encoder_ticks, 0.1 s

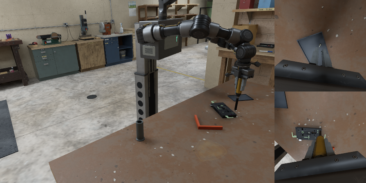R joints 101 1 -130 51 -63 33 84, 671 -143 199, 1 2 -100, 87 -50 0, 28. L joints 77 13 -99 59 -73 -4 148, 604 173 43, 0 0 -100, -21 98 0, 12. Torso joints 763. Base. Camera 857 -1283 624, -60 70 -39, 77 63 -5
3198,2062,572,2631,1331,2422,3008,28,2924,2200,918,2714,1218,1999,3729,12,763,0,0,2048

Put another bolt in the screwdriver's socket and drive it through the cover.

3199,2063,573,2633,1330,2422,3009,0,2924,2201,918,2715,1218,1998,3730,12,763,0,0,2048
